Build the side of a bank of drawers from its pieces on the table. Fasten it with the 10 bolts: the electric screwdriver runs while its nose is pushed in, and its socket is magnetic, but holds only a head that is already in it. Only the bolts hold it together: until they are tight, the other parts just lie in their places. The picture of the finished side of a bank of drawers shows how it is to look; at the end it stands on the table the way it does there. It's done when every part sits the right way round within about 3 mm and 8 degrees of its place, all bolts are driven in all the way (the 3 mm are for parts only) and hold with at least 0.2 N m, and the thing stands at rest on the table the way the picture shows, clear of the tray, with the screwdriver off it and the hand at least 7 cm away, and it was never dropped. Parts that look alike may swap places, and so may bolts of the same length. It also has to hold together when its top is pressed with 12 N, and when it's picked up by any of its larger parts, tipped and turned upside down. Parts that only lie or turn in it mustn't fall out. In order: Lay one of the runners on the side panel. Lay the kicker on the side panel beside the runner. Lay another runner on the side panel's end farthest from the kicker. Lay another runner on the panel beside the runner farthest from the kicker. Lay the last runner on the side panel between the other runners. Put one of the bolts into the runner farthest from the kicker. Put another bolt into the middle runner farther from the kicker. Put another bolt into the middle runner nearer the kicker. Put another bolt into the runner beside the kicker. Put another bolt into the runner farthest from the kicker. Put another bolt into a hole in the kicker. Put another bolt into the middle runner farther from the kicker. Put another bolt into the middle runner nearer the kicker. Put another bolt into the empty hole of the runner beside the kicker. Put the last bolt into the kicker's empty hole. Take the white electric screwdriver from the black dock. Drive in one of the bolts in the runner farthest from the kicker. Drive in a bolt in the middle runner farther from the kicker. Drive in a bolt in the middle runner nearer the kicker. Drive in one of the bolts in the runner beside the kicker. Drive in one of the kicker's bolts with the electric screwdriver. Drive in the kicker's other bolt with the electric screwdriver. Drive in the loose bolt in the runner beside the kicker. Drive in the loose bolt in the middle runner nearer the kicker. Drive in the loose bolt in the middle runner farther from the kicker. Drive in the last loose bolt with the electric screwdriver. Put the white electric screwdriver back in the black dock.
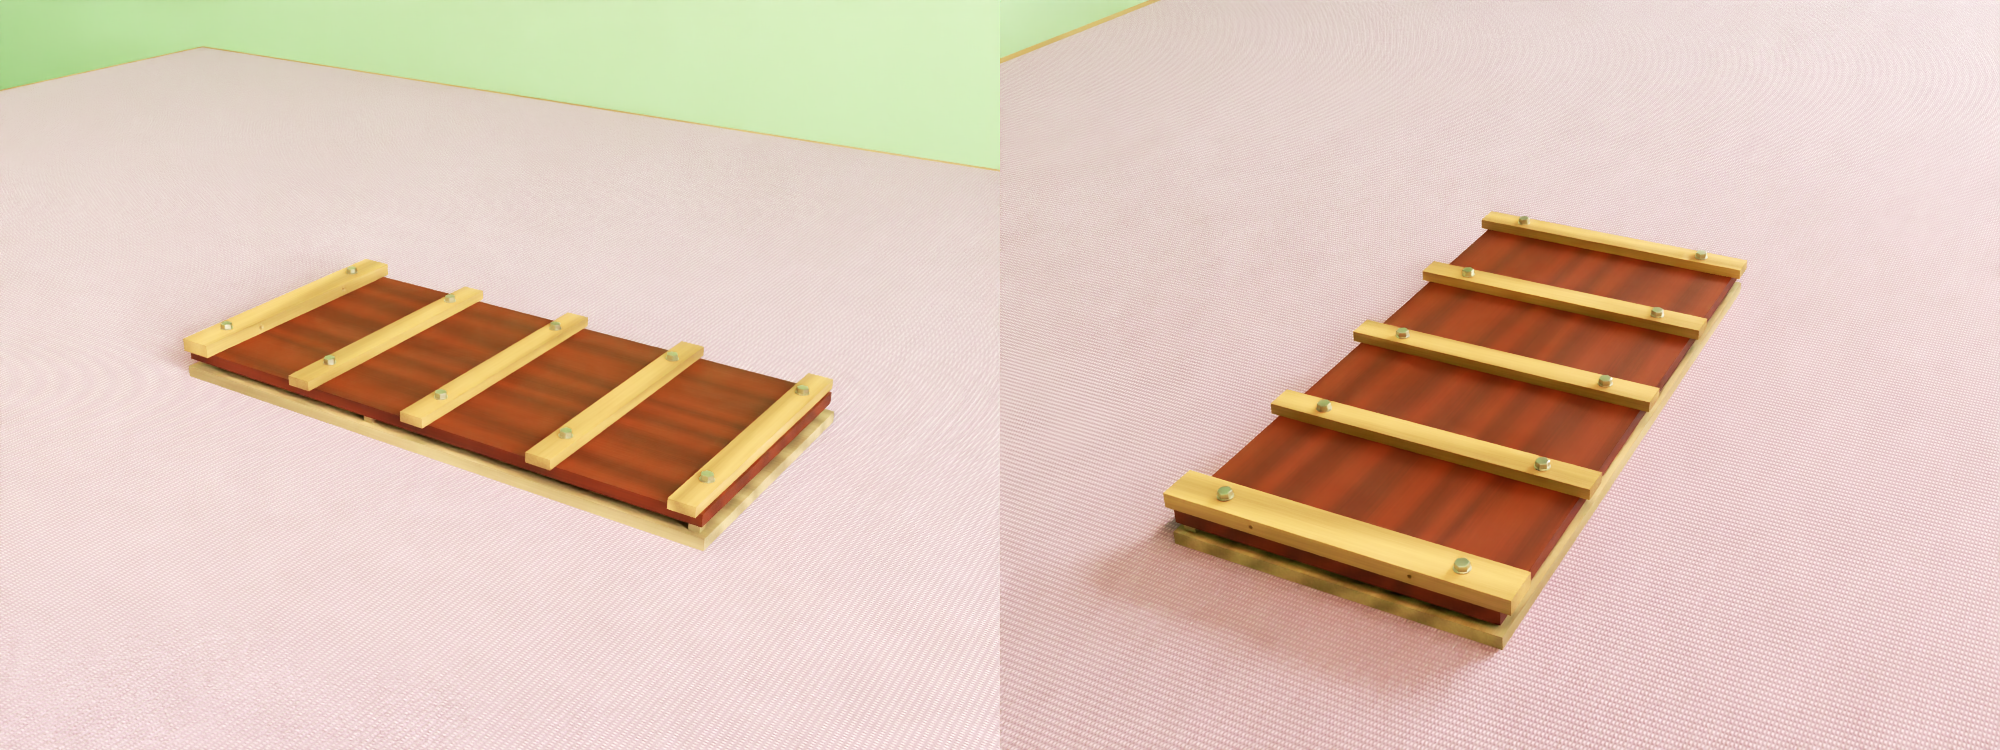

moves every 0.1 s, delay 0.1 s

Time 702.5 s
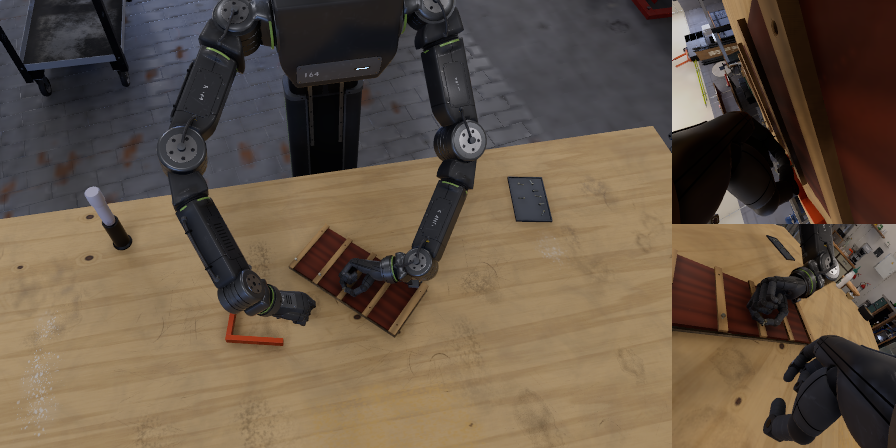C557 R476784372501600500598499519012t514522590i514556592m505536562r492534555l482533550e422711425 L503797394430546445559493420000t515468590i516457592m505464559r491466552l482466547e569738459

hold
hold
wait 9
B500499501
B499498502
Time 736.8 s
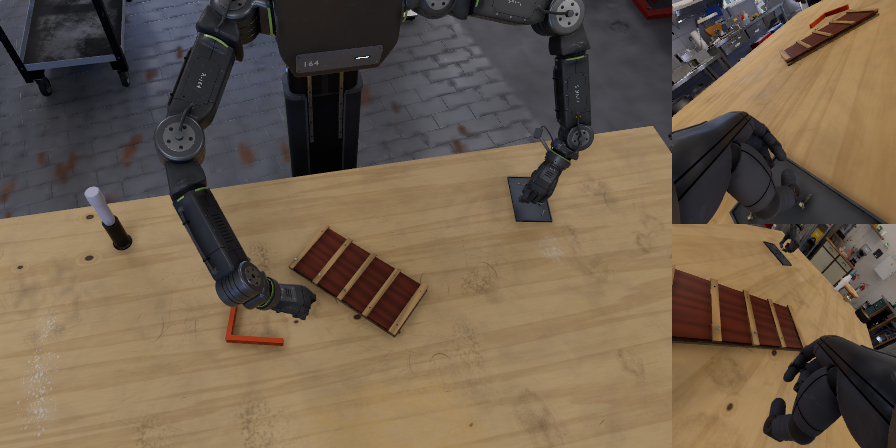C557 R476777373500600500598500519012t514522590i514556592m505536562r492534555l482533550e422703425 L623794462475597507545505589005t515473590i515448592m505464562r491467555l482467550e623697520

L510499506
L503499503
hold
L499499501500500500500
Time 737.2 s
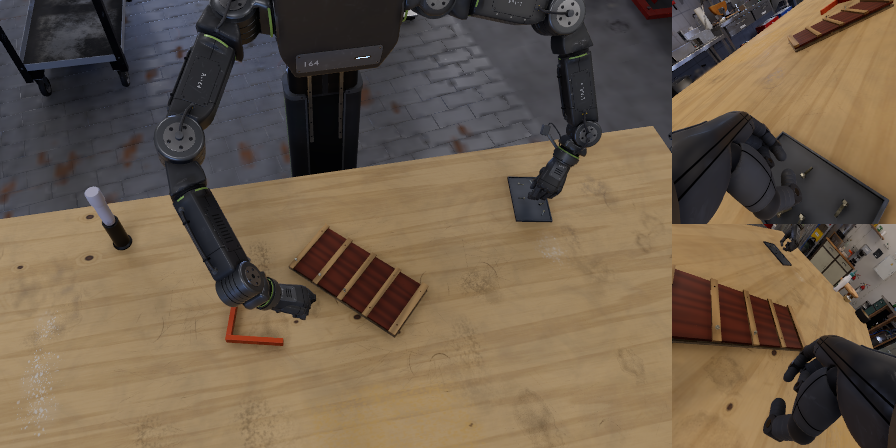C557 R476777372500600500598500519012t514522590i514556592m505536562r492534555l482533550e422703425 L628795465474596511539500592005t515473590i515448592m505464562r491467555l482467550e623697520

L499499501
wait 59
L498500501
L497503501
L494507502
L492512502
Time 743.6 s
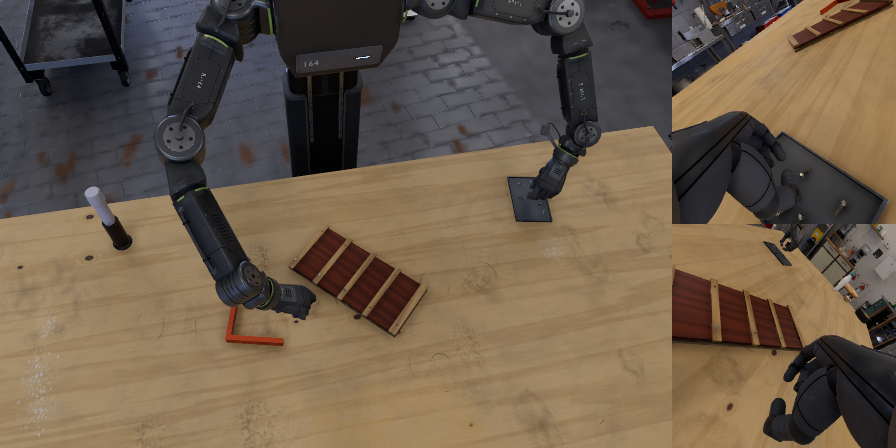C557 R476777372500600500598500519012t514522590i514556592m505536562r492534555l482533550e422703425 L628795465474596511539500592005t515473590i515448592m505464562r491467555l482467550e623697520

L491515503
L492515502
L493514502
L495512501
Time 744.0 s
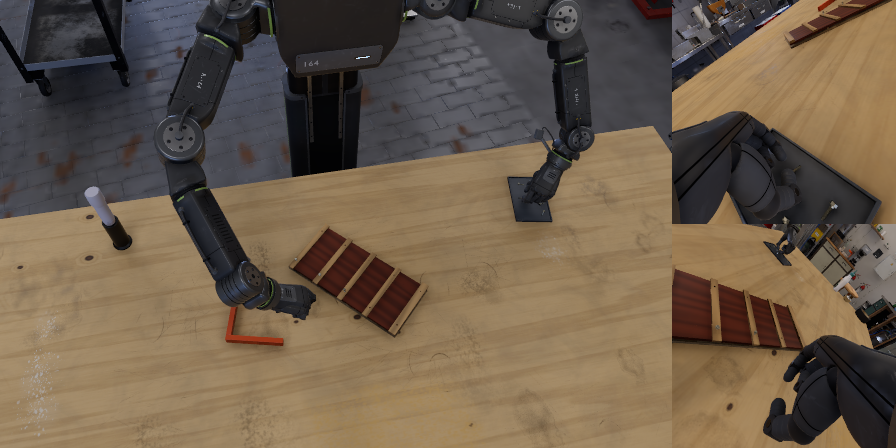C557 R476777372500600500598500519012t514522590i514556592m505536562r492534555l482533550e422703425 L625800466474596511539500592005t515473590i515448592m505464562r491467555l482467550e623701519

L497509501
L498506500
L500503501
hold
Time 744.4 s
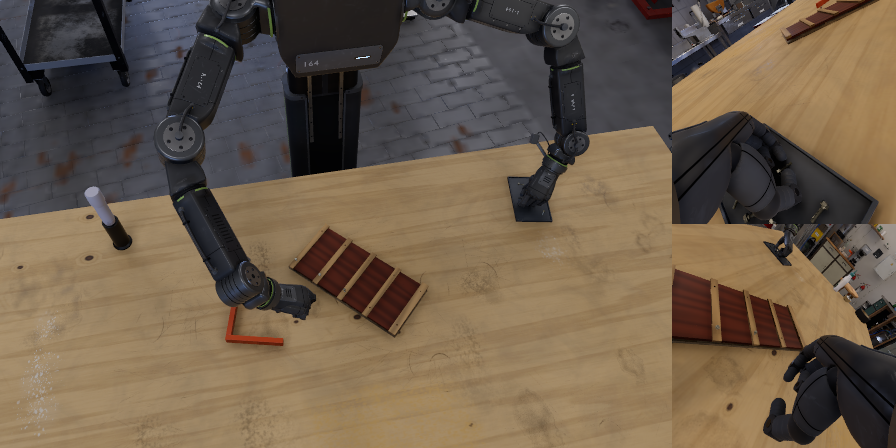C557 R476777372500600500598500519012t514522590i514556592m505536562r492534555l482533550e422703425 L624804466474596511539500592004t515473590i515448591m505464562r491467555l482467550e622704518

hold
Li500501501
Lt499496501i500504501
hold
Li500505500
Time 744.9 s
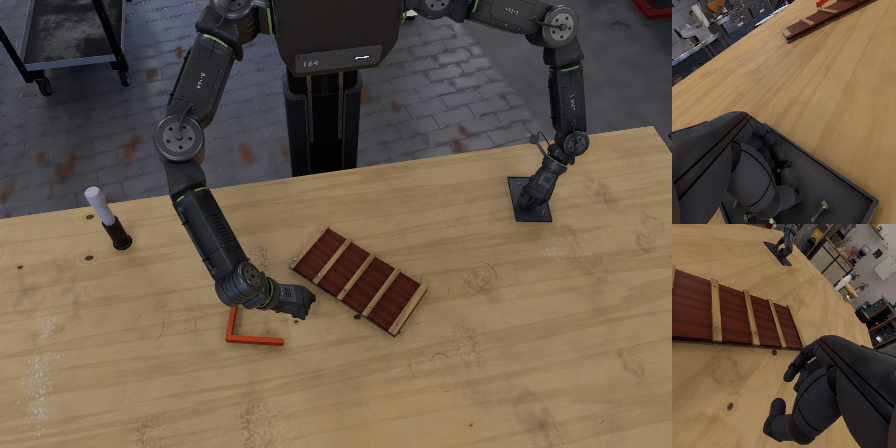C557 R476777373501600500598499519012t514522590i514556592m505536562r492534555l482533550e422703425 L624804466474596511539500592003t515472590i515450591m505464562r491467555l482467550e622704518

Lt500497500i501505500
R500499501 Li501505500
Lt500497500
Lt500502500i499500500
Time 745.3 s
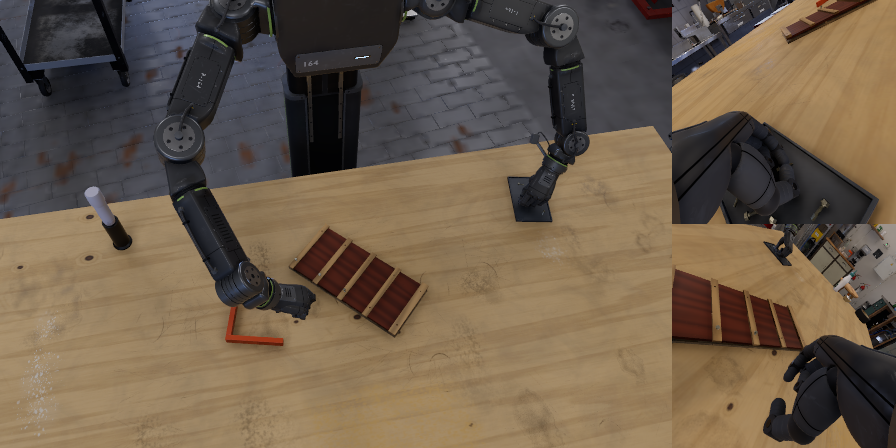C557 R476777373500600500598500519012t514522590i514556592m505536562r492534555l482533550e422703425 L625804466474596511539500592000t515468590i516456591m505464562r491467555l482467550e622704518

Lt500499499i500502499m500500499r500500499l500500499
Lm500500498r500500498l500500498
L499501501m500500497r500500497
Ll500500498
